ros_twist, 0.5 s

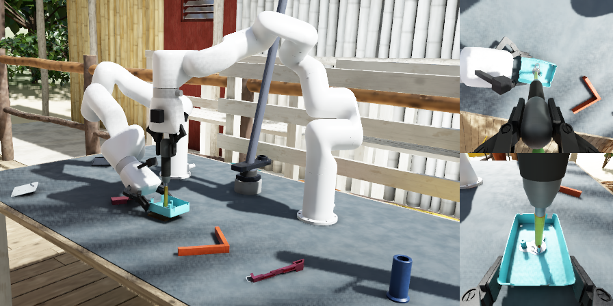R 395 -43 40, -3 87 -50, 100 3 0, 85. L 398 -1 219, 0 1 -100, -26 97 1, 35. Camera 1287 1016 518, -74 -64 -22, -66 75 4

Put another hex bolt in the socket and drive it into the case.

right_twist: {linear: {x: 0.000, y: 0.000, z: 0.000}, angular: {x: 0.00, y: 0.00, z: 0.00}}
right_gripper: {position: 0.074}
left_twist: {linear: {x: -0.005, y: 0.002, z: -0.016}, angular: {x: 0.00, y: 0.00, z: 0.00}}
left_gripper: {position: 0.000}
